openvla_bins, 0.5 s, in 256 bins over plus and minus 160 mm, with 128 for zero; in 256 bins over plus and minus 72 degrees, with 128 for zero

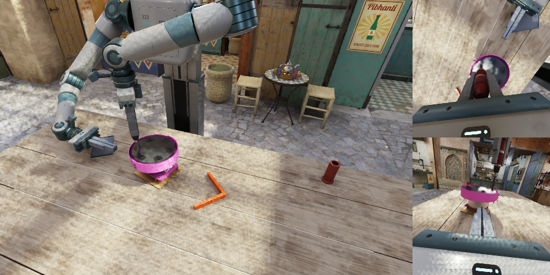R -393 44 968, 94 28 -19, -33 56 -76, 3. L -249 -28 796, -2 80 60, -27 -58 77, 30. Base. Camera 698, 2 -81 -59

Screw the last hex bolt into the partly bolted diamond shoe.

128 129 128 128 128 128 11 113 103 134 128 114 118 39 128 128 128
